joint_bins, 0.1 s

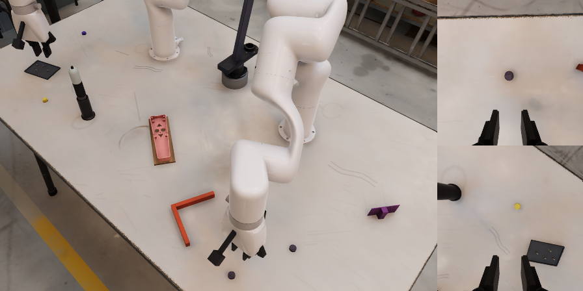R joints 22 -2 -37 126 -2 56 -44, 491 -449 189, 0 0 -100, 50 -86 0, 28. L joints 5 21 -26 113 12 49 -28, 558 498 107, 0 0 -100, -2 -100 0, 28. Camera 933 750 1001, -49 -43 -76, -67 74 1

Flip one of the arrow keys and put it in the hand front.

128 128 128 128 128 128 128 81 123 134 134 124 128 125 104 80
